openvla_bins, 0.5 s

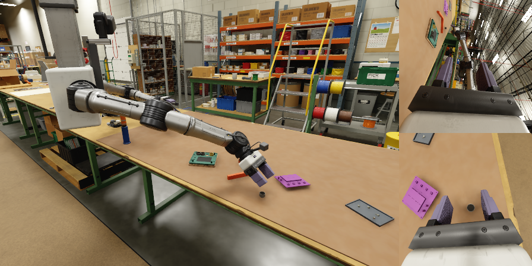R 251 171 826, 61 76 -23, -63 29 -72, 60. L -175 -176 1416, 65 25 -72, -3 -94 -35, 50. Base. Camera 537, -2 -94 -35

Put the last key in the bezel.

127 149 134 128 128 128 145 128 128 128 128 128 128 137 128 128 128
